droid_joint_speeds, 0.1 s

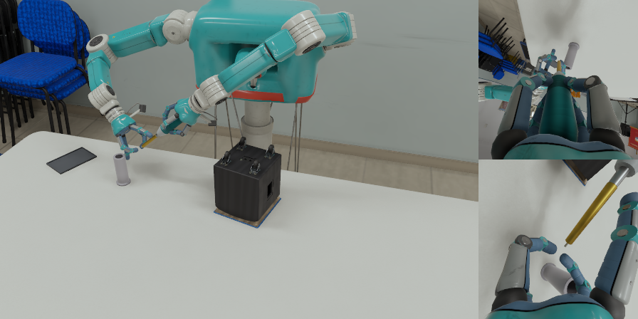R joints -4 73 -14 117 -80 48 -142, 360 -331 869, 30 64 -71, 90 -43 -1, 11, tips 0 -12 111, 96 0 109, 0 12 111, -94 0 110. L joints 113 10 -111 83 0 14 88, 375 -215 980, -10 -74 -66, 42 57 -70, 26, tips 0 20 122, 20 0 122, 0 -20 122, -21 0 122. Torso joints 459. Base. Camera 1589 264 1693, -82 -17 -55, -20 98 -1

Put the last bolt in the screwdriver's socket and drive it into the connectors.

[-0.01, 0.00, 0.02, -0.03, 0.04, 0.02, -0.05, 0.91, 0.000, 0.000, 0.000, 0.000, 0.000, 0.000, 0.000, 0.000, 0.000, 0.000, 0.000, 0.000, 0.08, 0.23, 0.00, 0.22, 0.01, 0.02, -0.01, 0.91, 0.000, 0.000, 0.000, 0.000, 0.000, 0.000, 0.000, 0.000, 0.000, 0.000, 0.000, 0.000, 0.000, 0.000, 0.000, 0.00]
